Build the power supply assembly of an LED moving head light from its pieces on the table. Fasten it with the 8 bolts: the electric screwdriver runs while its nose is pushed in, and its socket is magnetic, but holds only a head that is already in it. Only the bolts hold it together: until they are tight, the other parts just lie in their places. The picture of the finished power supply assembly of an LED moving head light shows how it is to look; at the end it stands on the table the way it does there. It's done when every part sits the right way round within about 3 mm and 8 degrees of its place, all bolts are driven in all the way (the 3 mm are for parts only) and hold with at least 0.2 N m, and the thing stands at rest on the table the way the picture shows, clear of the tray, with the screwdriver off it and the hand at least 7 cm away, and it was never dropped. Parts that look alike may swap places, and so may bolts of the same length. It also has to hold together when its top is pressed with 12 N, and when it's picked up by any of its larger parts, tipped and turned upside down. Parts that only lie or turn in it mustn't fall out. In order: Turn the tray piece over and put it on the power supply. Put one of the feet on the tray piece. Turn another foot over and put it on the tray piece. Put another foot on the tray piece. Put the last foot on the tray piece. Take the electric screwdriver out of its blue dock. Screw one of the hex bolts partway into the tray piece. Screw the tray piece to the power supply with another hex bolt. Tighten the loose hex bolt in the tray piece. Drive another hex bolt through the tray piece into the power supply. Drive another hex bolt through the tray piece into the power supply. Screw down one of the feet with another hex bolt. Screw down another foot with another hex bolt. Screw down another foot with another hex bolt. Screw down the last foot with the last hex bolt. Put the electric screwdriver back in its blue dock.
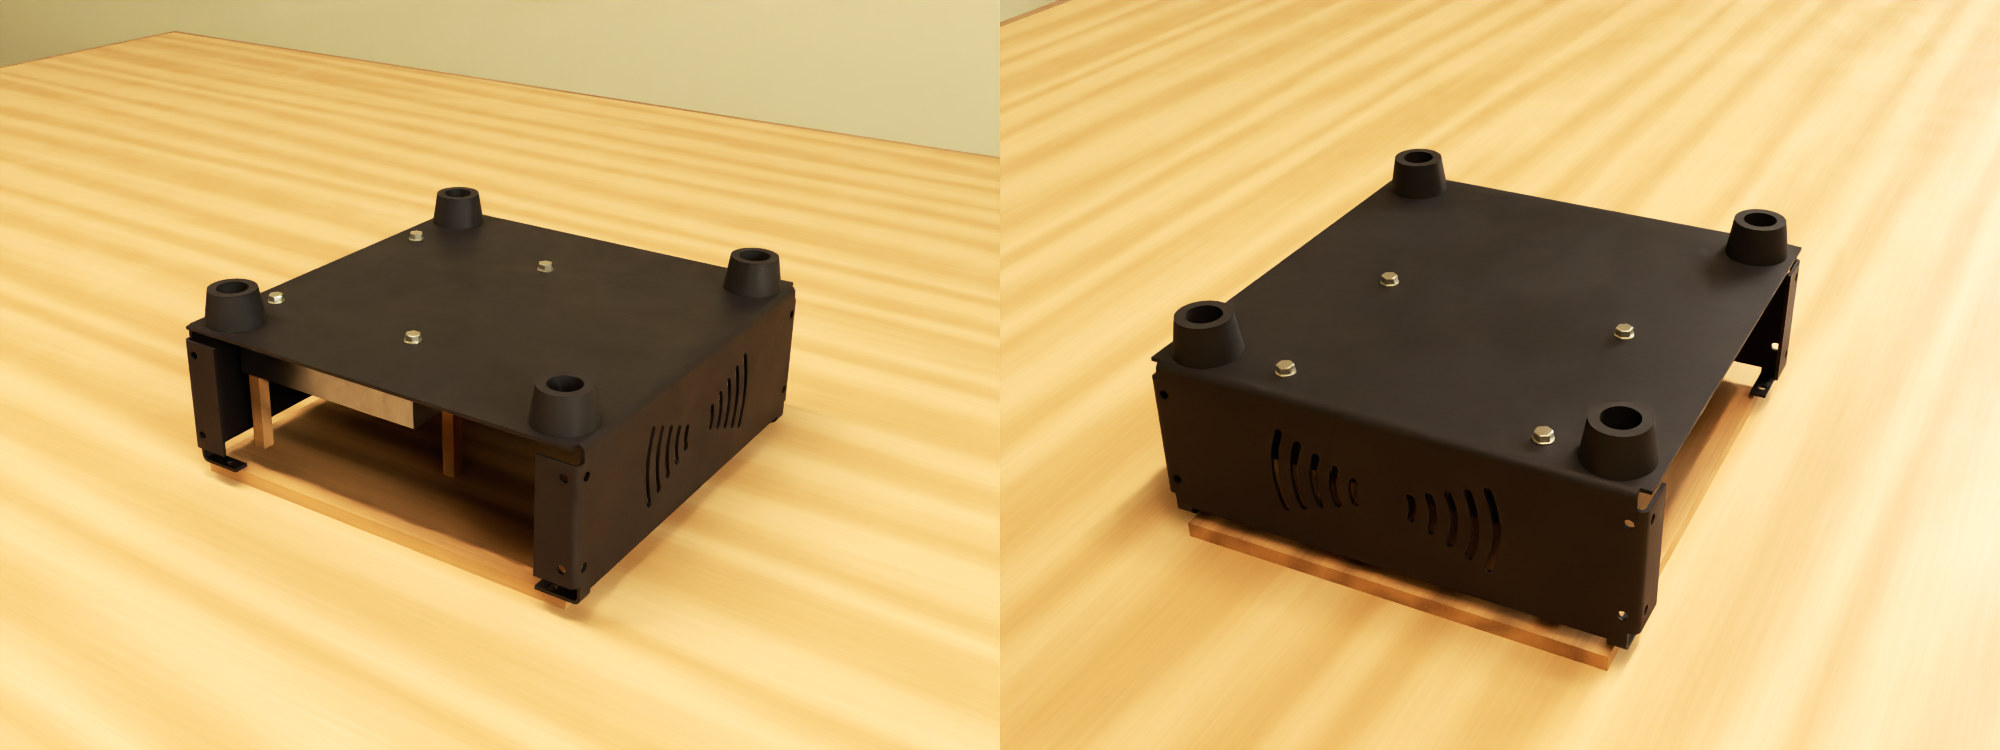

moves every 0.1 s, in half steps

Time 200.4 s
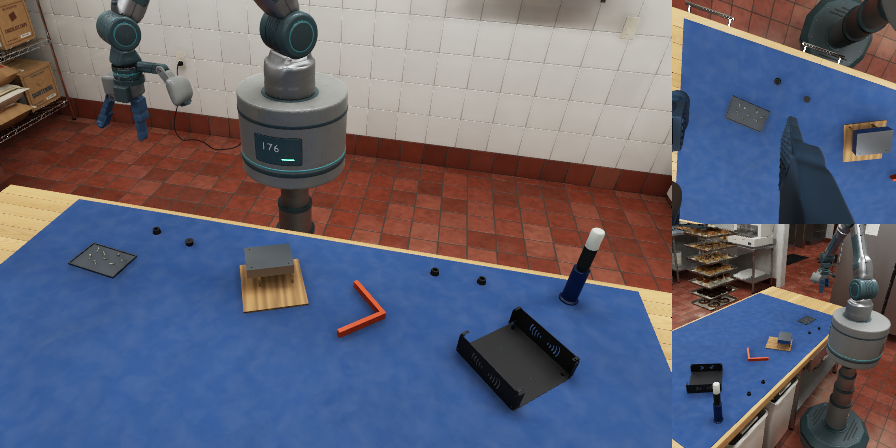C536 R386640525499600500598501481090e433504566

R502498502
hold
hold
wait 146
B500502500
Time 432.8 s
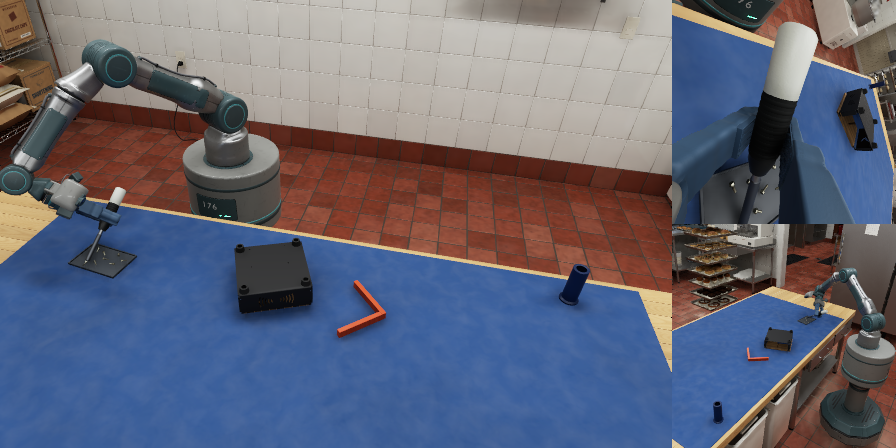C536 R359701519579559518556443440026e358606565

hold
hold
hold
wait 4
R502498502504496504500
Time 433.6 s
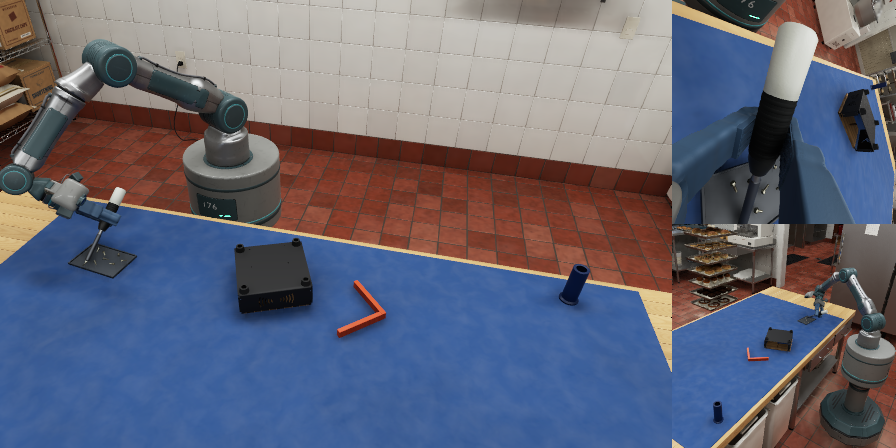C536 R359702519578560518557443441026e358606565

R502500504505490511500
R501504506508486519500
R501504506508484523500
R501502506508484521500
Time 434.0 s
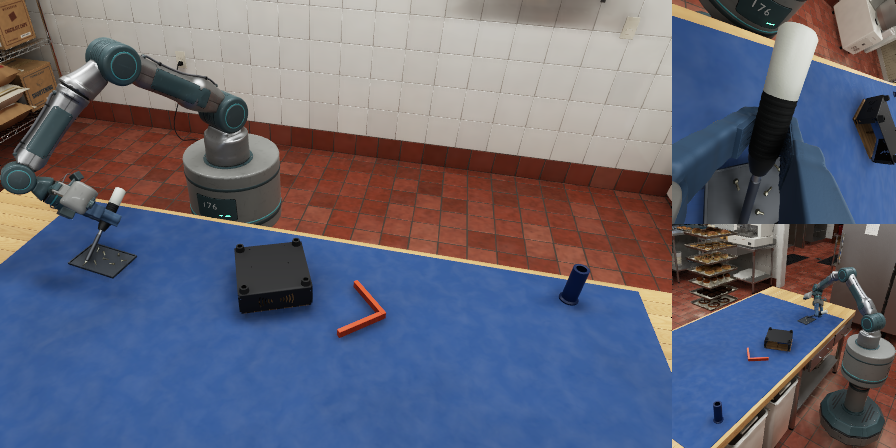C536 R359703520568568527569453444026e363604563

R499502506506488517500
hold
R502498502502498502500
hold
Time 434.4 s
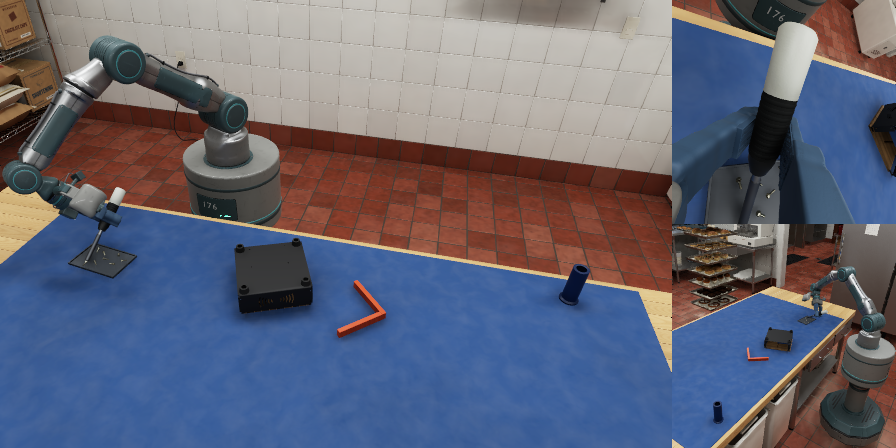C536 R359703520561572532575460448026e365603562

hold
hold
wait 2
R502498504502498502500
R502498504505492509500
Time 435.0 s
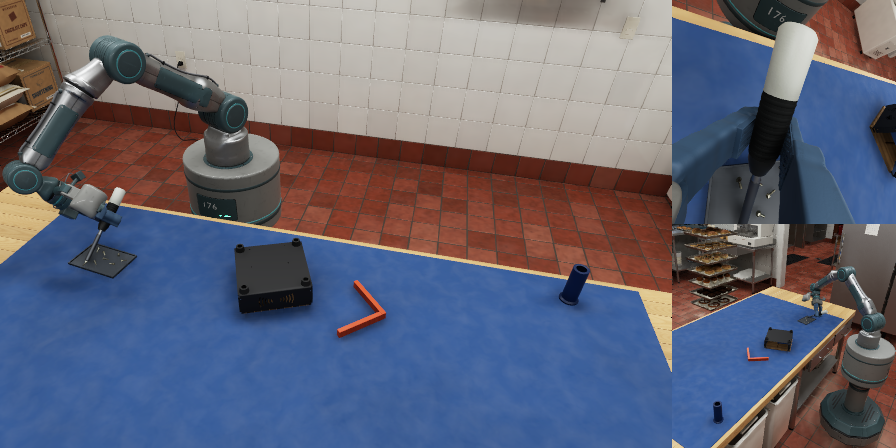C536 R359703520560573533576461448026e366603562

R501500506506488517500
R499502506508484523500
R497502508508484523500
R499502506506486519500
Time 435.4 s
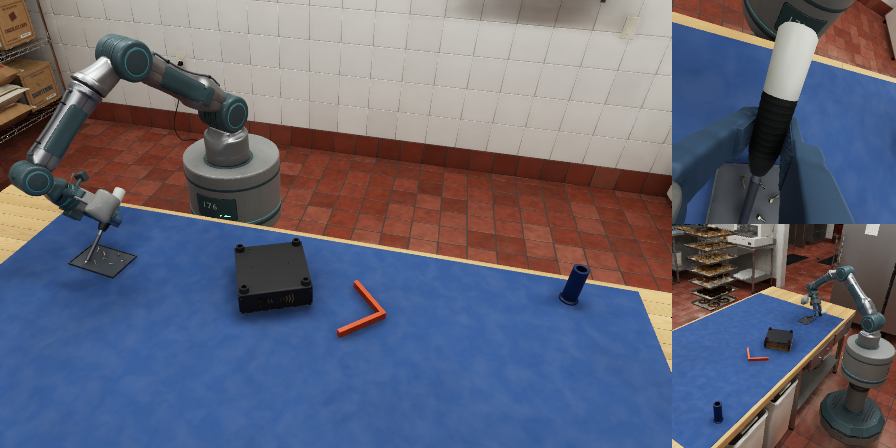C536 R358704521546578542585474455026e371601561

R500500504505492513500
hold
hold
R502496502500500500500
hold
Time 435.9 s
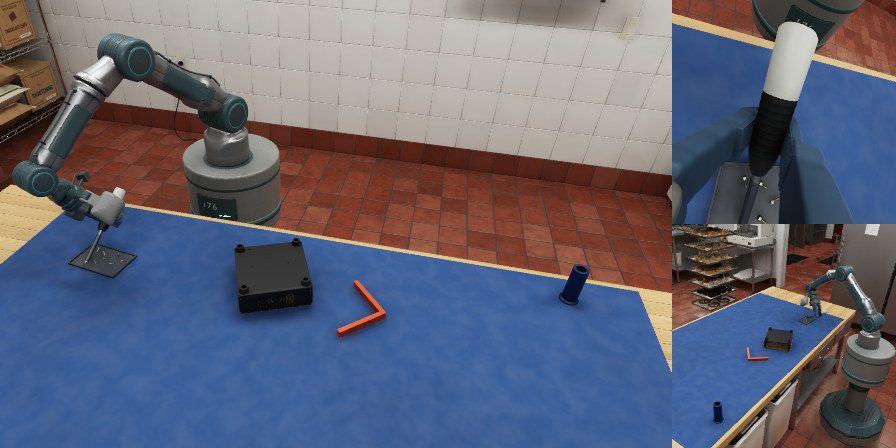C536 R358704521540580545588480457026e373600560

hold
hold
R502498500
hold
R502498502
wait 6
R502498502502498500500
R502498504503494506500
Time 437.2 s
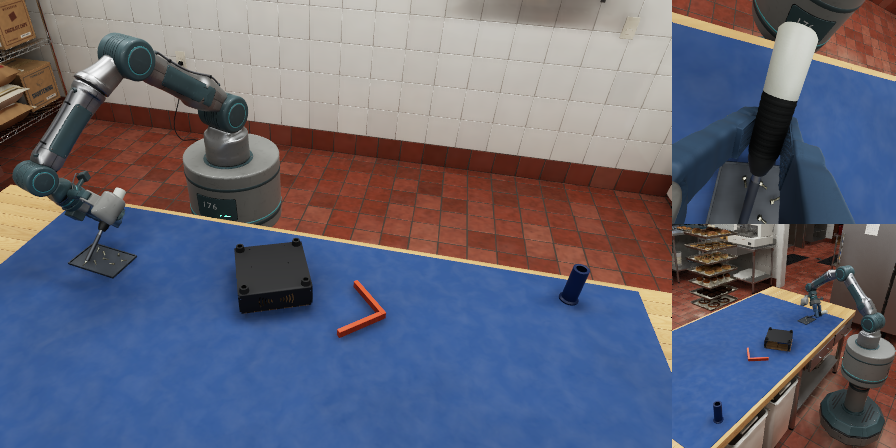C536 R358705521540580544588480458026e373600560

R500500504507490513500
R500502504508486521500
R497502506508482523500
R497500506508484519500
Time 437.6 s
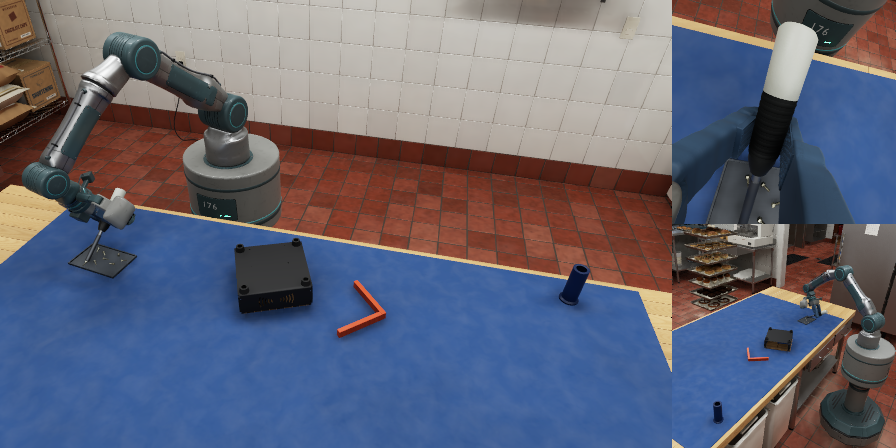C536 R357705522524583551594494466026e378599559

R498498504507490515500
R500498502503494508500
hold
R502496502
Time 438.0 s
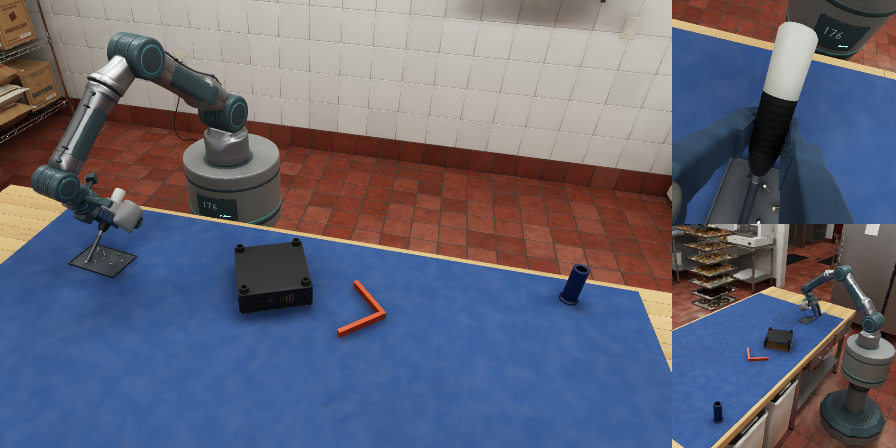C536 R356706522515583554596501471026e380598558

hold
hold
hold
hold
R502498502
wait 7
R500498502504498504500
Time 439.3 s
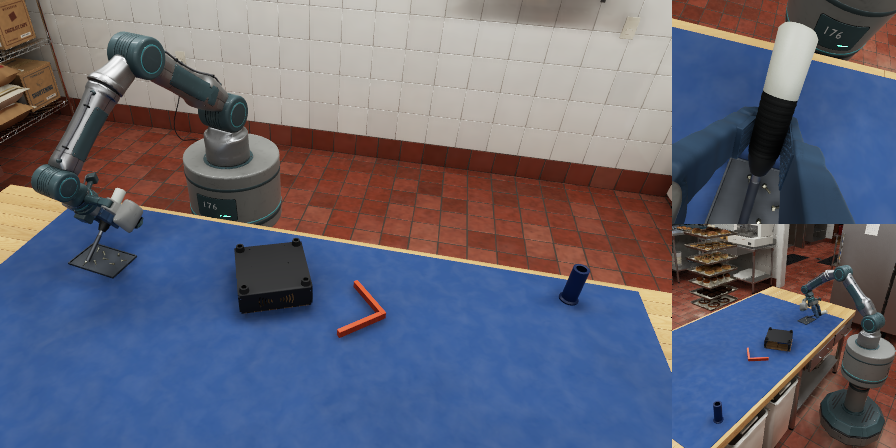C536 R357706522515583554596501471026e380598558

R498498504505492511500
R498498504506488517500
R495498506508484523500
R495498506508484523500
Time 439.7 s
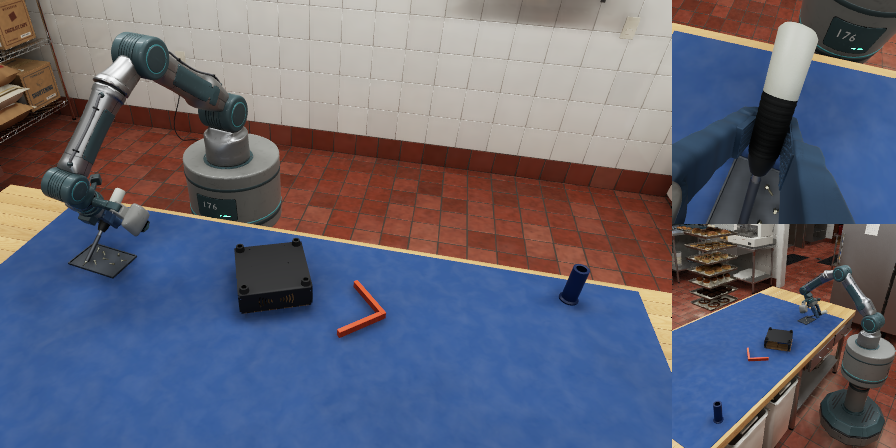C536 R355706523501582558597513479026e384598557

R498498504506486517500
R498498502503492510500
hold
hold
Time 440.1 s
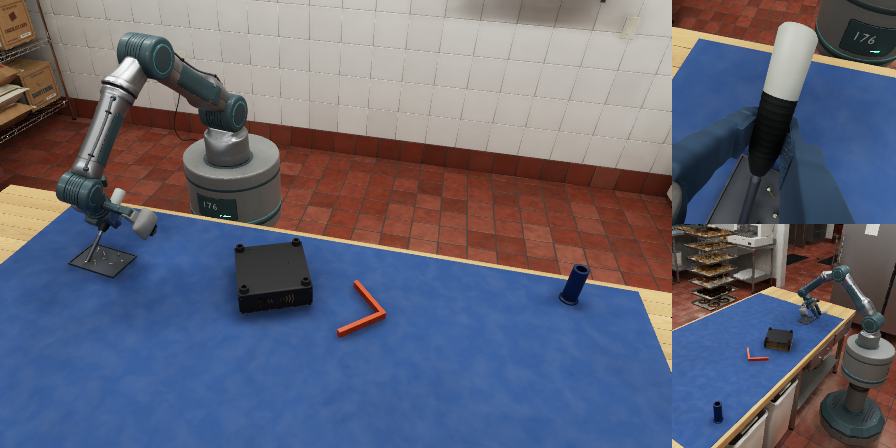C536 R355706523490580559596522486026e387597556

hold
hold
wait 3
R504496500501504494500
R506494501497510486500
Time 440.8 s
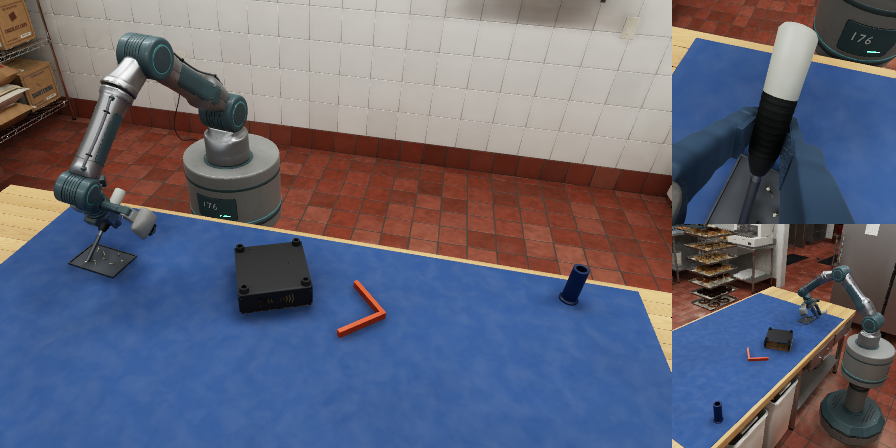C536 R355706523492580559597521485026e387598556

R506494499494514479500
R506494499492516477500
R506494499494516479500
R506494499495512485500
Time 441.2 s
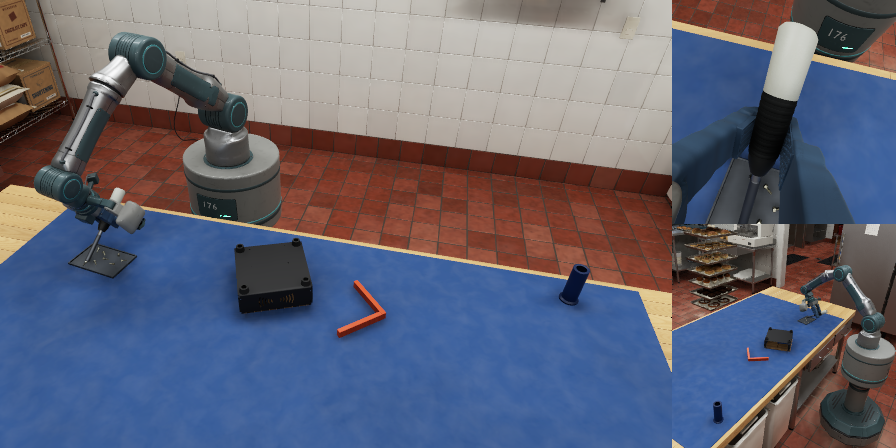C536 R356706522511582555596504474026e381598557

hold
R504496500500502498500
hold
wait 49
R502496500
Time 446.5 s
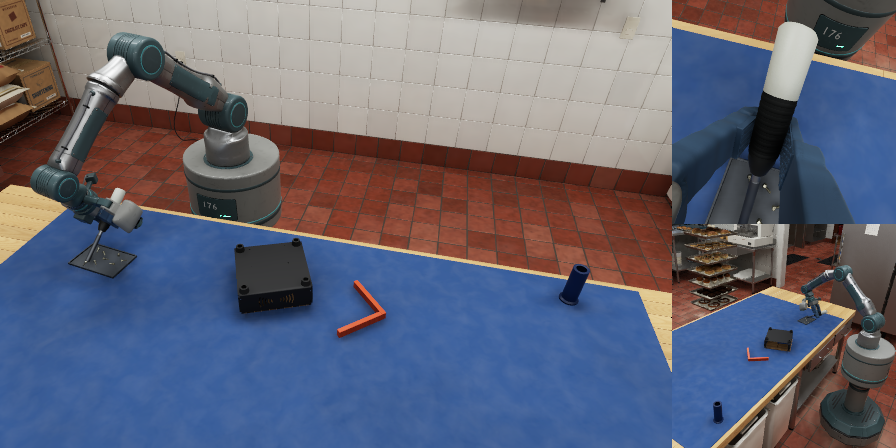C536 R357706522516583554596501471026e380598558

R500496496500502500500
R501496494
R500496496
R500496496
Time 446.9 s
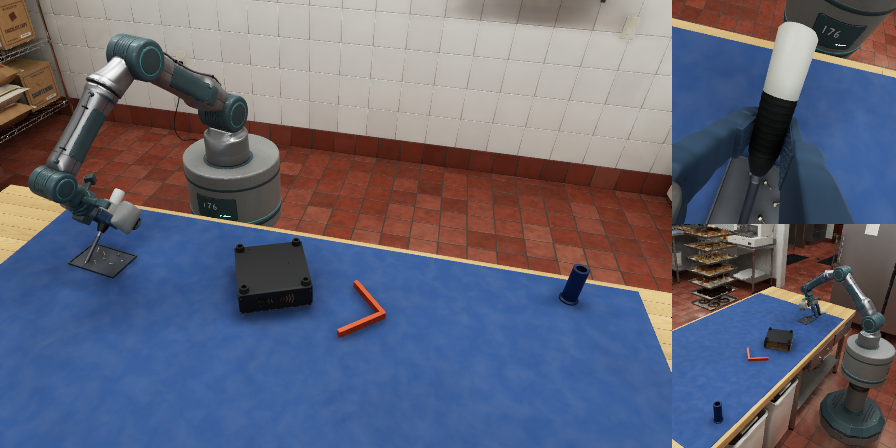C536 R356706521516583554595501470026e380599557

R500498496
R500498496
R500496496
R498498496
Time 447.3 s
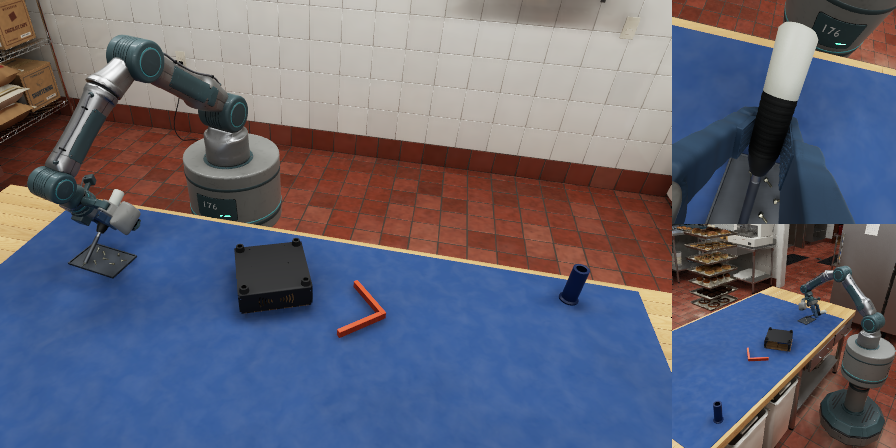C536 R356706520516582554595501470026e379600556

R498498496
hold
R500498498
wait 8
R500498498498500502500
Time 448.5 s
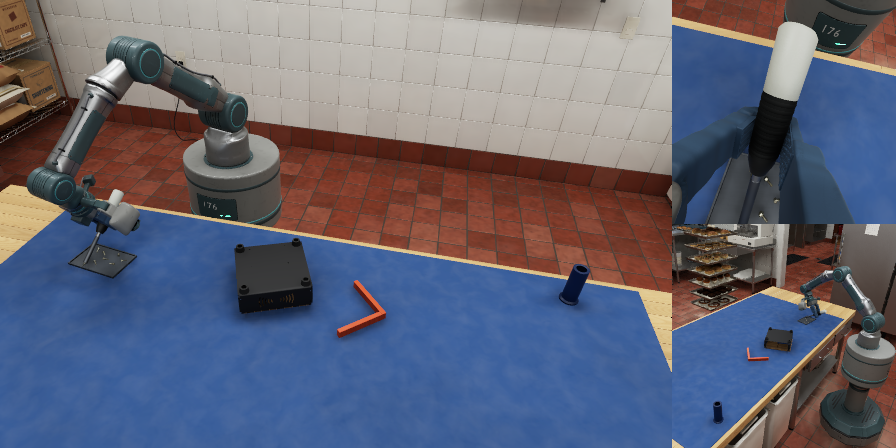C536 R356706520516582554595501470026e379600556

R500506500492500503500
R502514502483500506500
R501518506479500506500
R502518504479500506500
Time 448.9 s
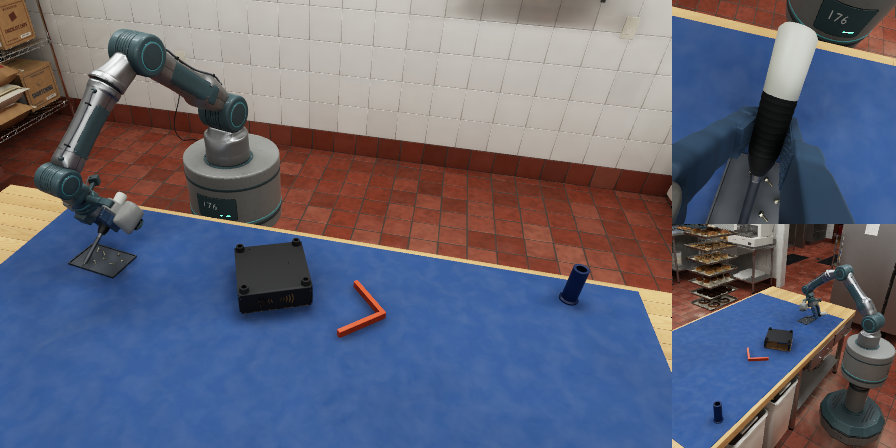C536 R356709521514588546595501470026e381596560

R502518504477500508500
R504520504477500508500
R504518502479500506500
R502516500483500504500
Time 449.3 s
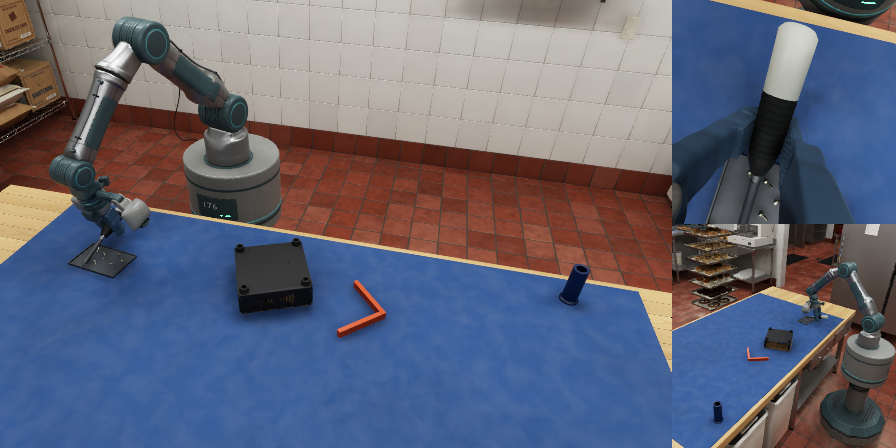C536 R357713522509594532595501470026e382590565

R502508500490500503500
hold
R503494506
R505492515
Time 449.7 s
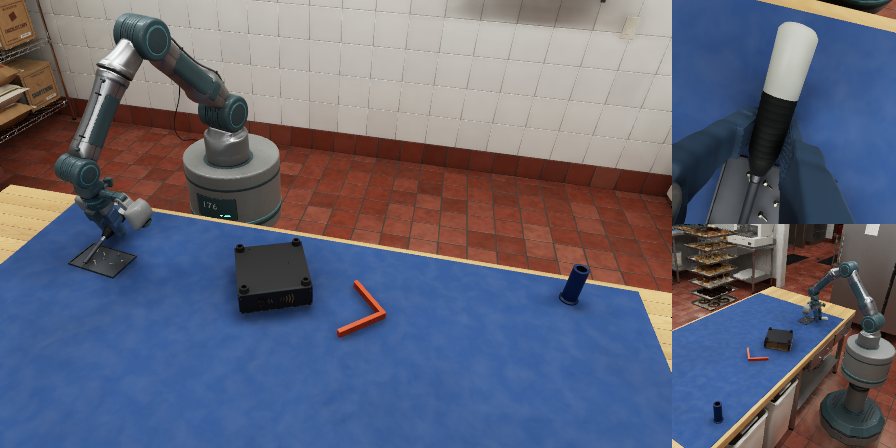C536 R357715522508596528595501469026e383589567

R508492523
R508494523
R505494515
R503496506
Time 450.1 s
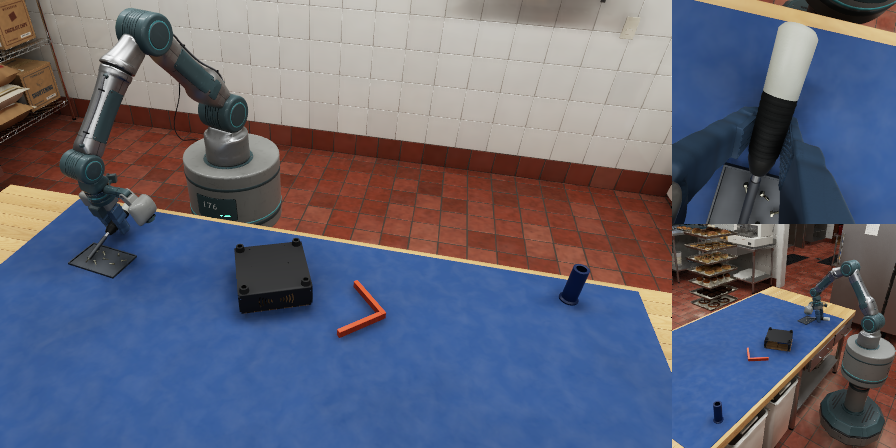C536 R358714526508596528595501470026e384587569

hold
hold
hold
hold
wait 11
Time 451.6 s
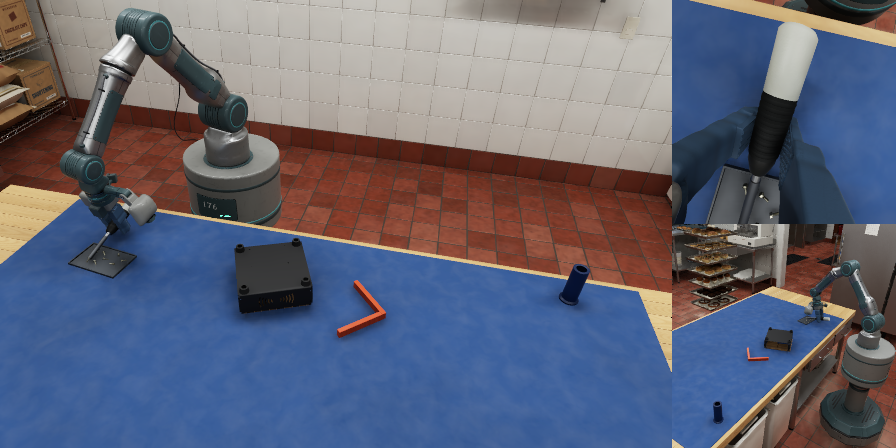C536 R358714526508596528595501470026e384587569

hold
hold
hold
hold
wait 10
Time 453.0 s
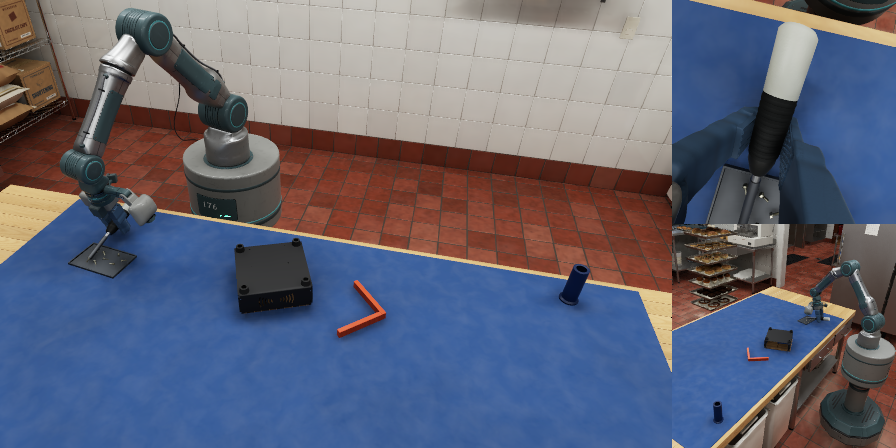C536 R358714526508596528595501470026e384587569

hold
hold
hold
hold
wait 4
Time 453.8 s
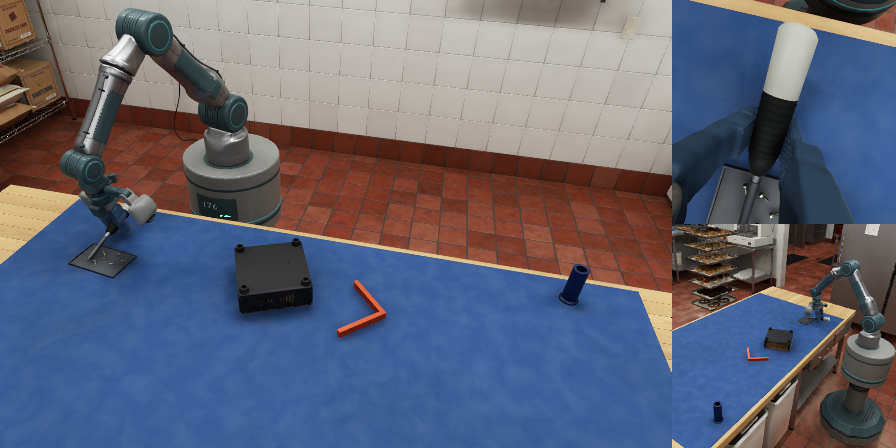C536 R358714526508596528595501470026e384587569

R502486502
R502464504
R504438504
R502414500
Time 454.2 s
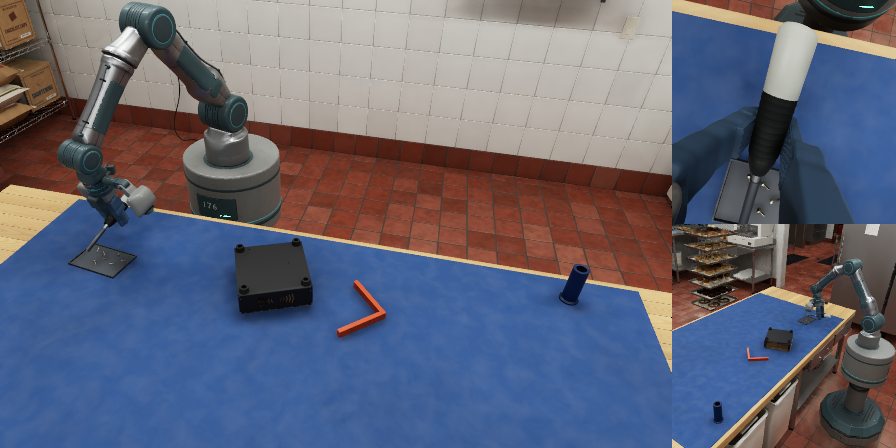C536 R358708527508596528595501470026e385584572

R506400499
R512394501500502498500
R530400501501508494500
R559416494503516486500
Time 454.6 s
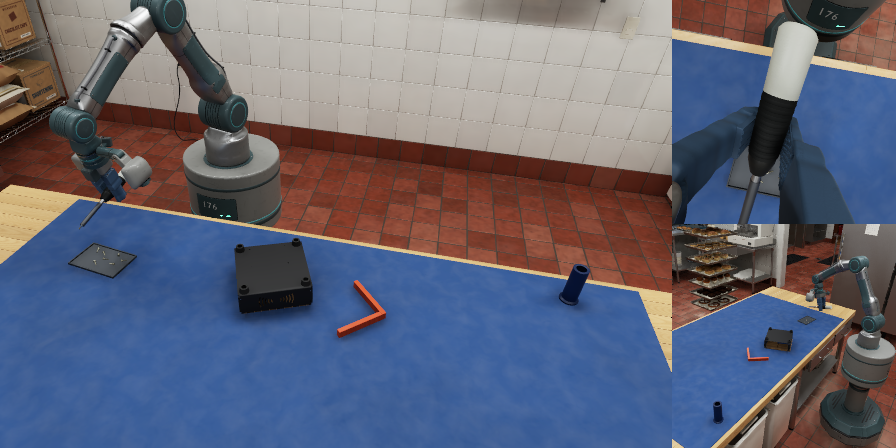C536 R363685526512596527594498466026e391576582

R586438486504522478500
R602458484505526474500
R610468485505528470500
R614470481507530469500
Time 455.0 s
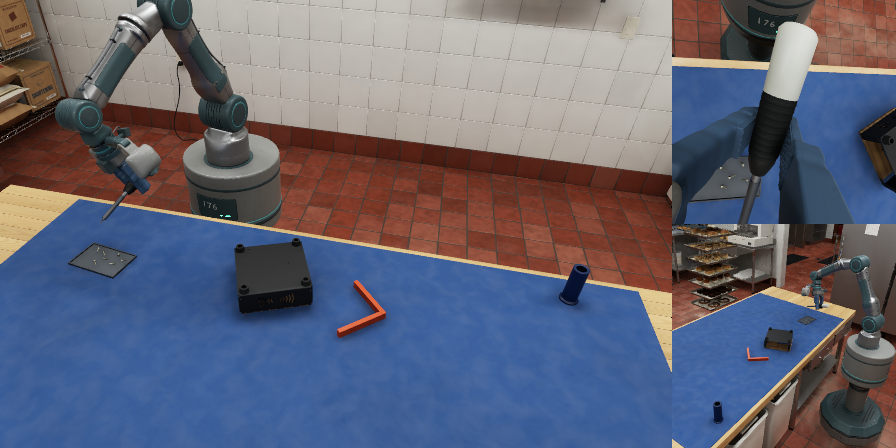C536 R381677523531591526586485450026e394574583

R615470477509532469500
R611468473511532467500
R607466471511532467500
R606464466514532465500
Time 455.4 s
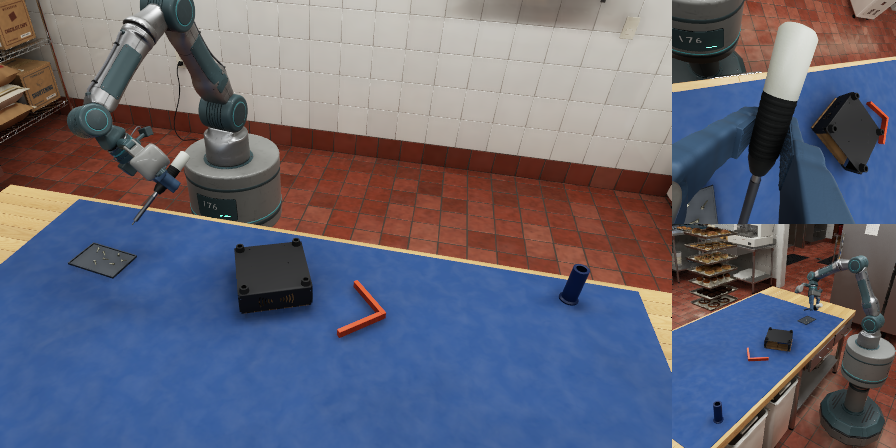C536 R408670516559578521564471429026e397575581

R604462466516532465500
R600462466518532464500
R596464467520530464500
R592464465522530464500
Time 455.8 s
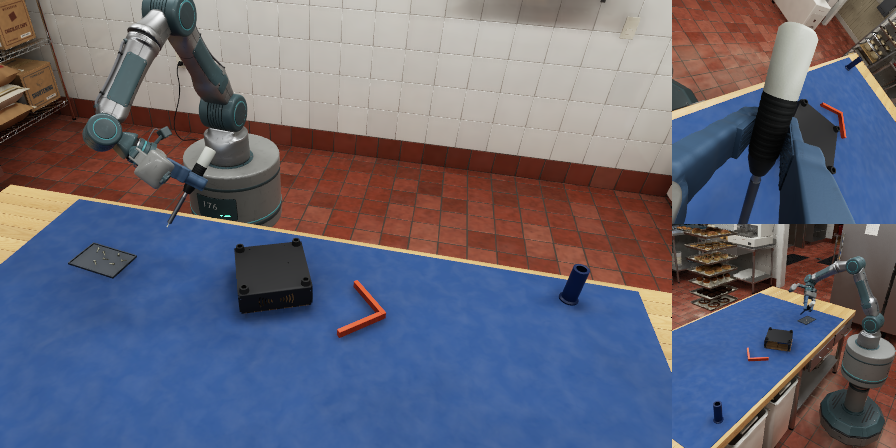C536 R429663509581557515538469413026e399577578

R586466462522530464500
R582468464524528464500
R576470463524526464500
R572472463524526464500
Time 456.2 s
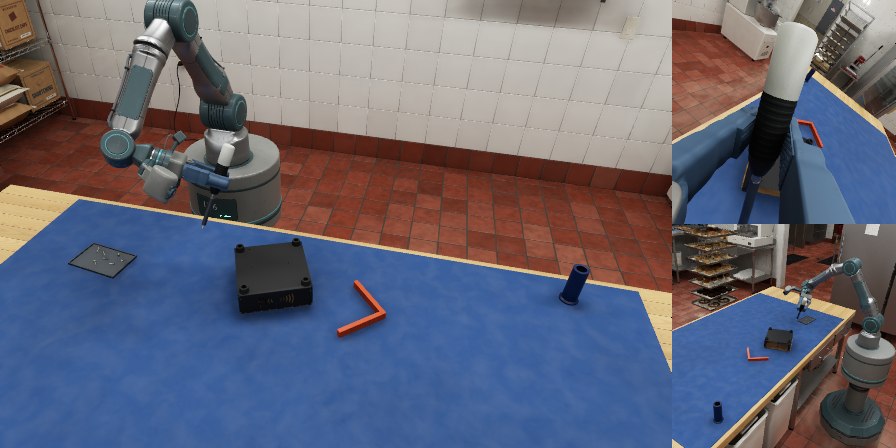C536 R446656500594533505513477404026e401579573

R568478463526526464500
R568484463526524462500
R562500466525522466500
R549530473521518472500
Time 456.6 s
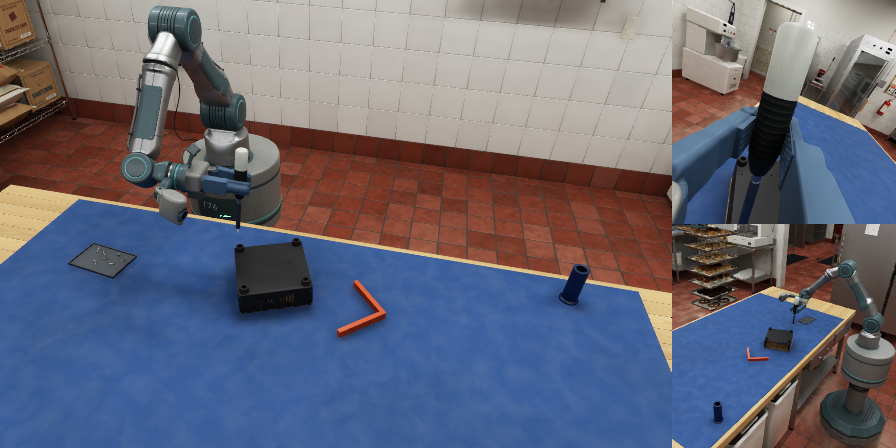C536 R459654493599511495495492400026e404583567

R532550481514512479500
R515554489509508489500
R504542498
R500520504
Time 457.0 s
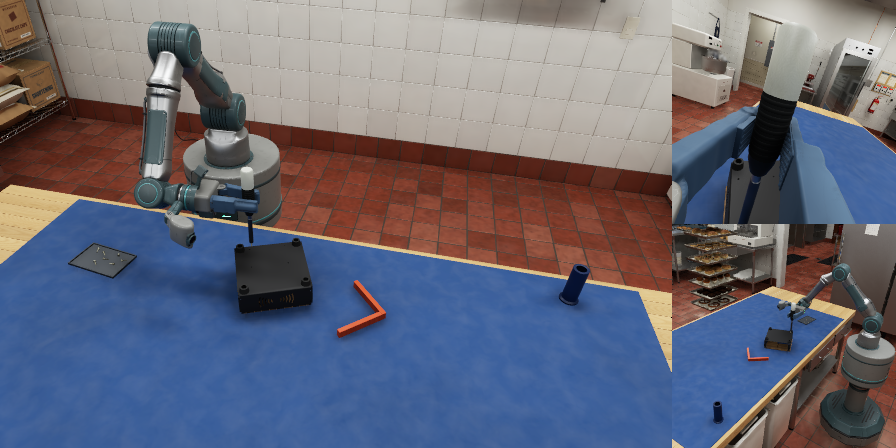C536 R463665491599502489489500401026e405590558

hold
hold
hold
hold
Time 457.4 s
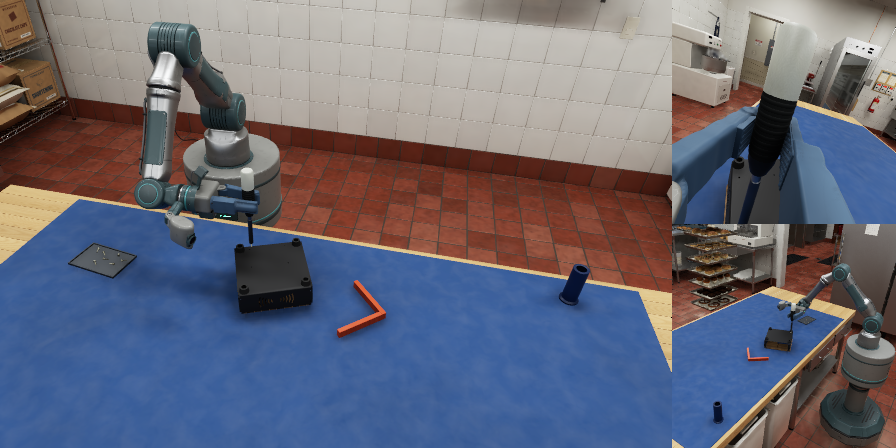C536 R463665491599502489489500401026e405591558

hold
hold
hold
hold
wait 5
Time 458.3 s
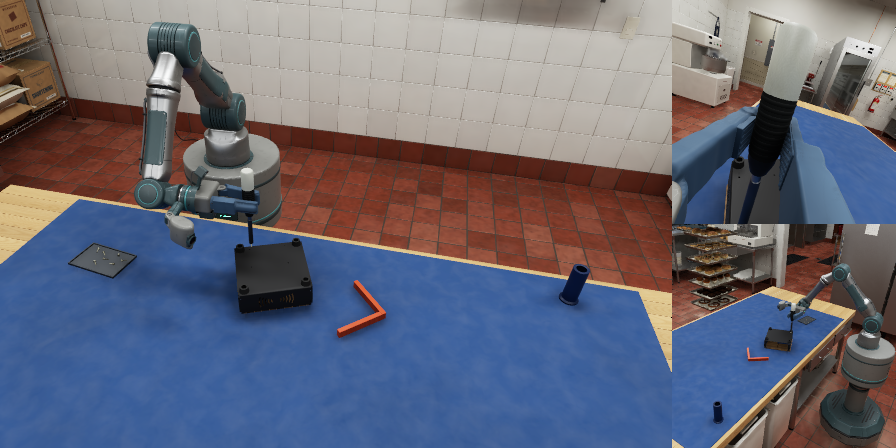C536 R463665491599502489489500401026e405591558

hold
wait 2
R498500500
R496502500
R494504501
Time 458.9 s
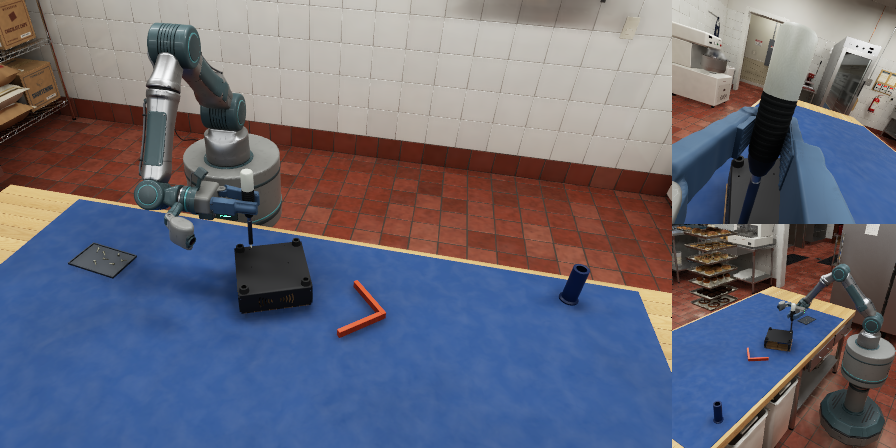C536 R463666490599502489489500401026e405591557

R494502503
R498502504
hold
hold
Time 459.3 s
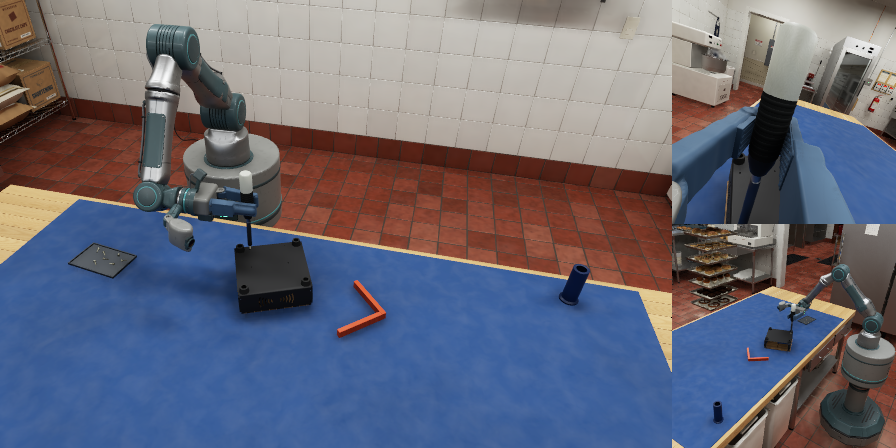C536 R462667490599502489489500401026e405592557

R500498504
R498500504
hold
R500496502
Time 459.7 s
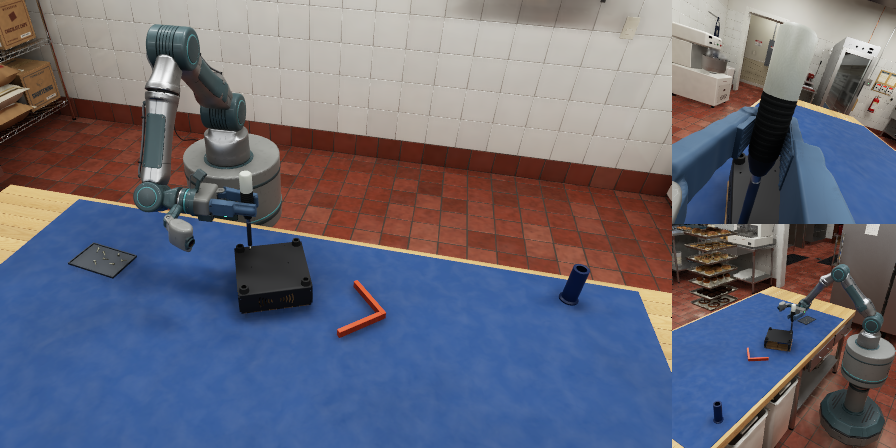C536 R462667491599502489489500401026e405592557

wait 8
R498498502
hold
R500500502
R500496502
hold
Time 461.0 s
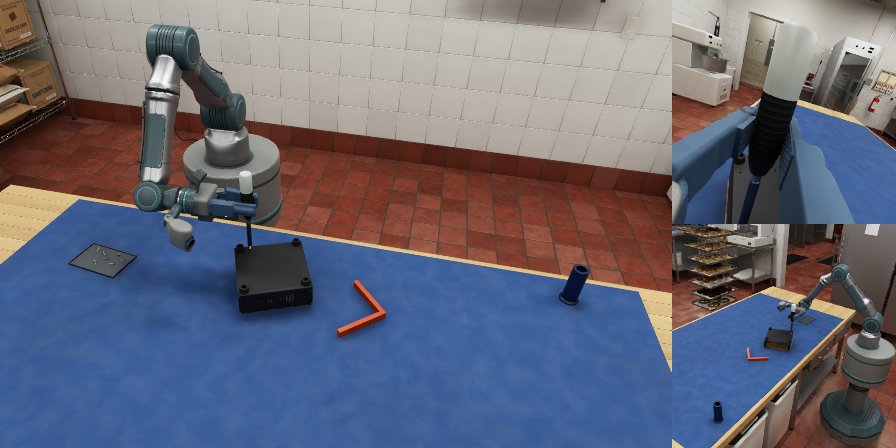C536 R462667491599502489489500401026e405592557

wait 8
R500494504
R498494502
R498494500
R498498498
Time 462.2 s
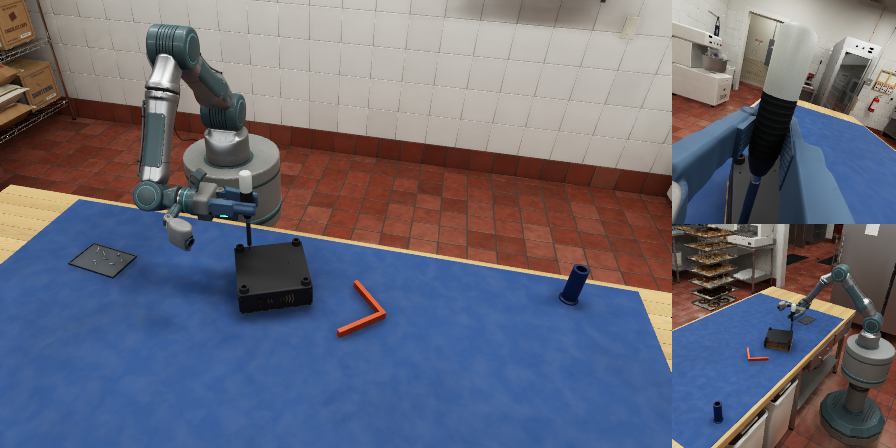C536 R462667490599502489489500401026e405592557

hold
hold
R500498502
R500500502
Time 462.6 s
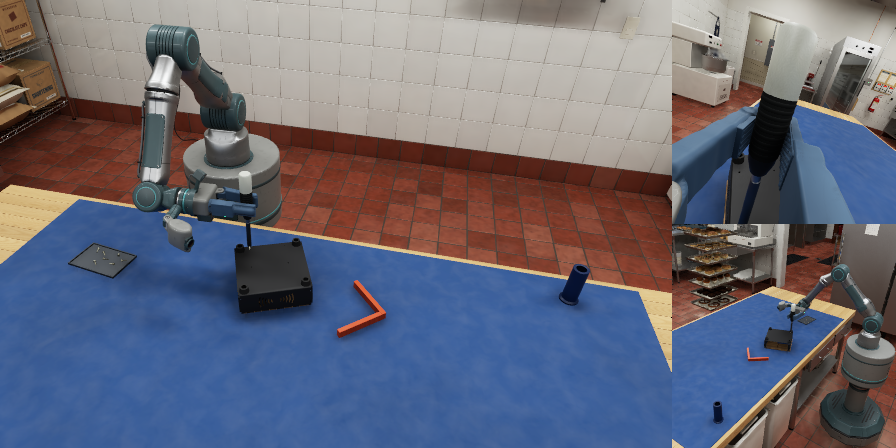C536 R462667490599502489489500401026e405592556

R500500502
R500500504
hold
R498500502
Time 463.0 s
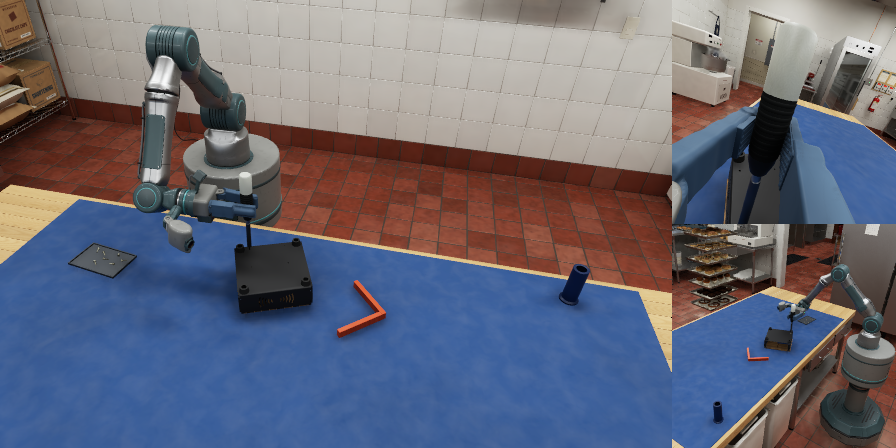C536 R462668490599502489489500401026e404592556

hold
R500500502
hold
R500498502
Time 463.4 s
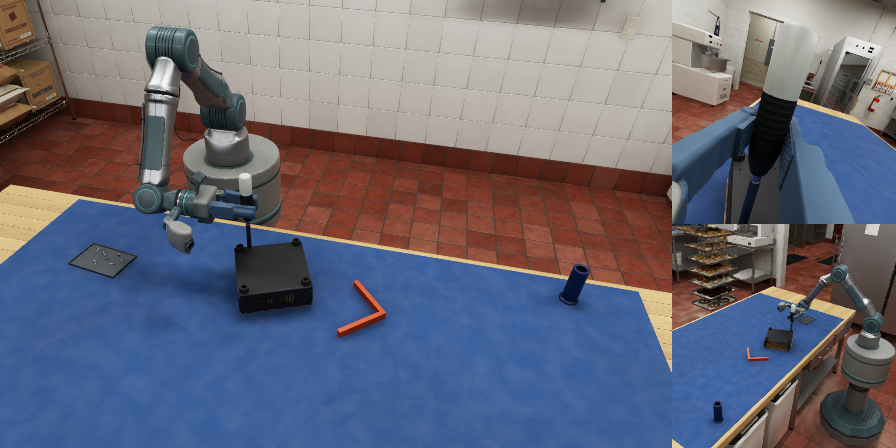C536 R462668490599502489489500401026e404593556

R500498502
R500500502
R500500502
R500500504
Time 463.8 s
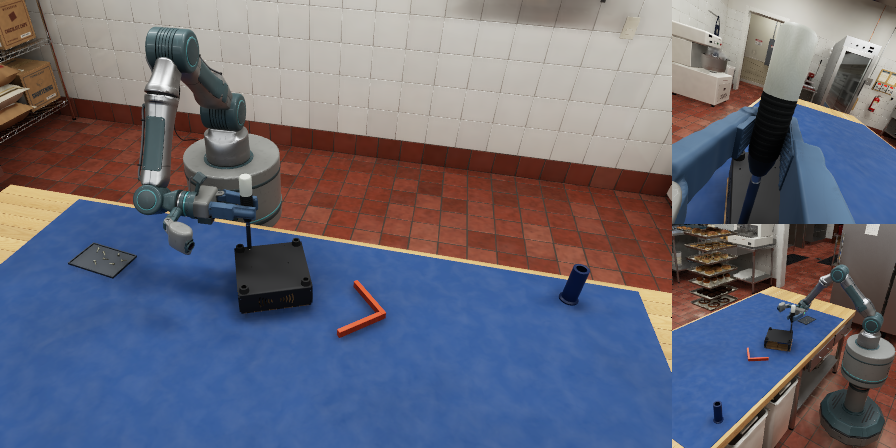C536 R462669490599502489489500401026e404593556

R500500504
R500496502
hold
hold
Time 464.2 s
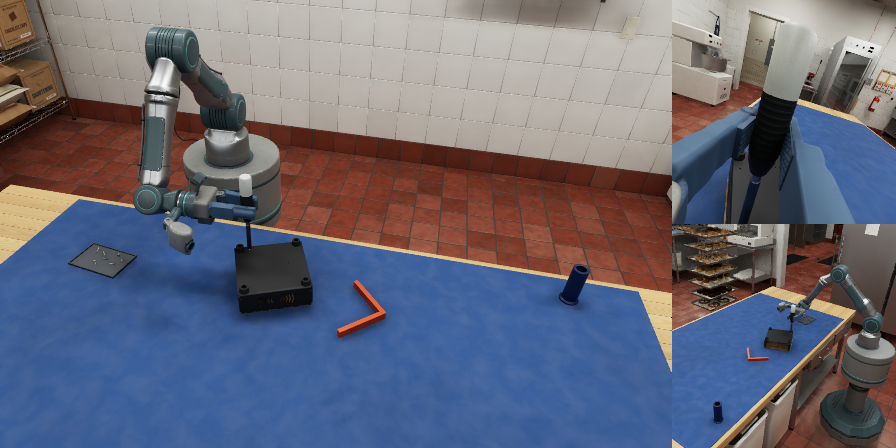C536 R462669490599502489489500401026e404593556

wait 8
R500500504
R500502504
R500506504
R500508504
hold
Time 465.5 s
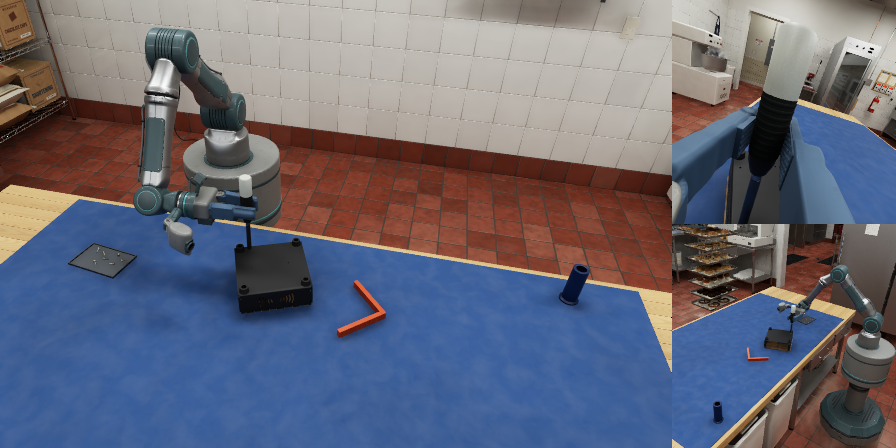C536 R462669490599502489489500401026e404593555

R500506502
hold
hold
hold
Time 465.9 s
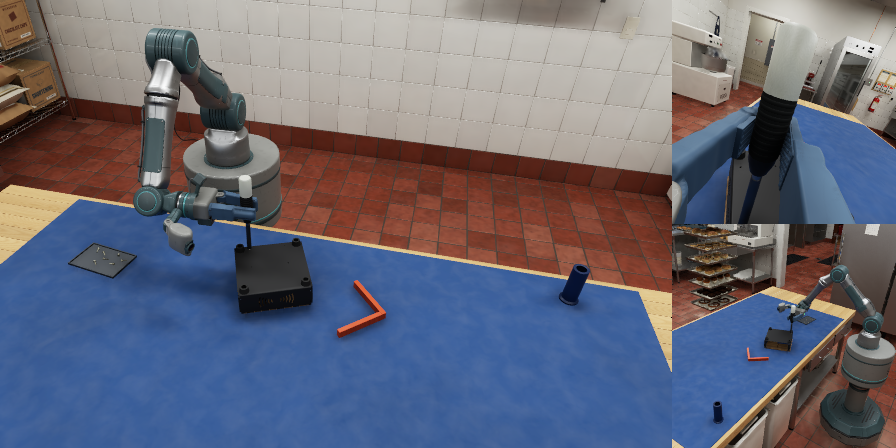C536 R462670490599502489489500401026e404594555

hold
hold
hold
R500504502
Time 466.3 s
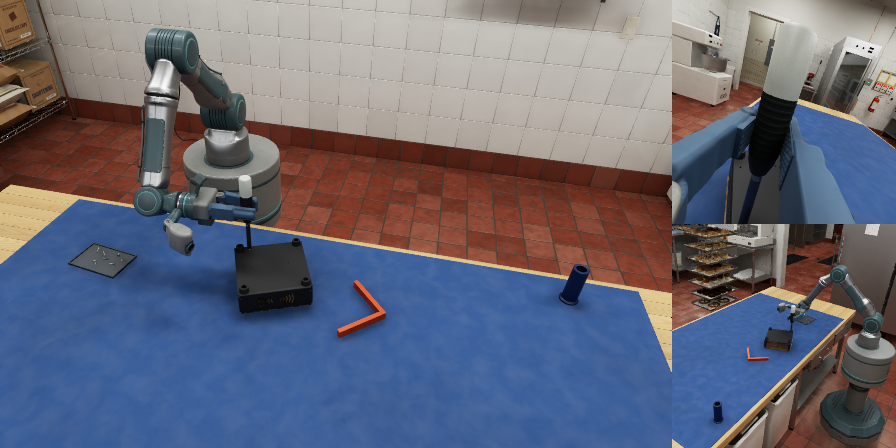C536 R462670490599502489489500401026e404594555

hold
hold
hold
R500504504
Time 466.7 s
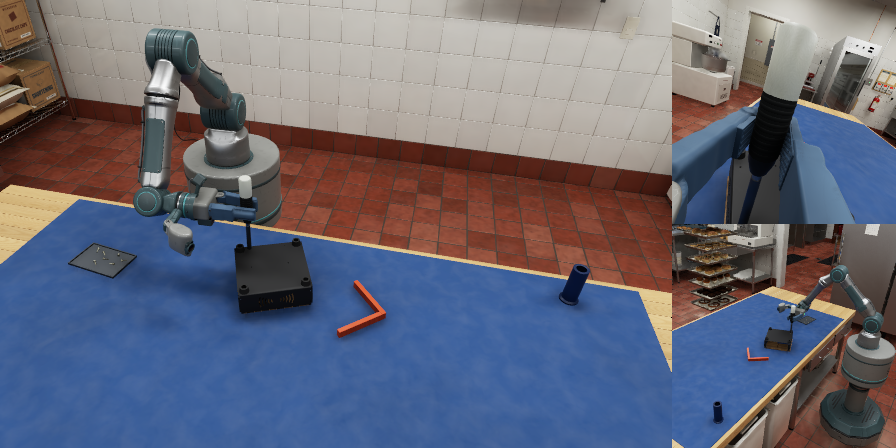C536 R462670490599502489489500401026e404594555

hold
hold
hold
hold
